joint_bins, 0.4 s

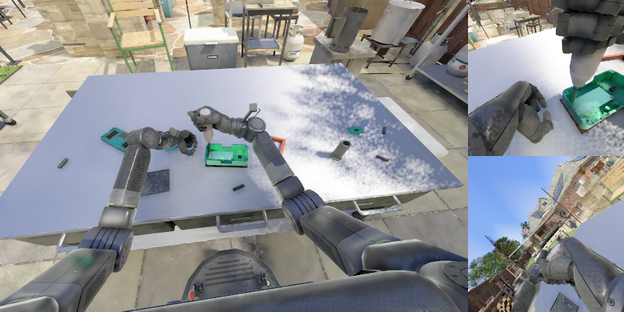R joints 38 1 -19 67 109 -63 -1, 515 80 214, -47 88 10, 87 45 21, 0, tips 37 65 102, 19 34 74, 6 32 73, -9 28 70, -21 28 67. L joints 33 12 -15 81 45 -69 7, 562 91 24, -14 -47 -87, -96 26 1, 1, tips 18 -35 107, 18 -58 108, 6 -43 74, -10 -40 66, -21 -39 59. Torso joints 269. Base. Head -7 50. Camera 97 -9 590, 59 -8 -80, -12 -99 1

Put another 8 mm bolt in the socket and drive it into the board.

128 128 128 128 128 128 128 0 128 128 128 128 128 128 128 128 128 128 128 128 129 128 128 128 128 128 128 128 128 128 2 128 128 128 128 128 128 128 128 128 128 128 128 128 128 128 128 128 128 128 128 128
